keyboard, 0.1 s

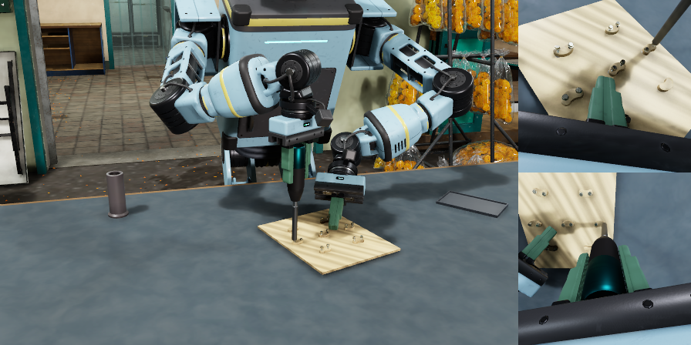R 73 351 1014, 0 100 0, -72 0 -69, 35. L 165 491 1087, -22 56 -80, -96 0 27, 0. Base. Camera 513, 0 32 95, 100 0 0

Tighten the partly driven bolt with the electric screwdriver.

R> f2 x10
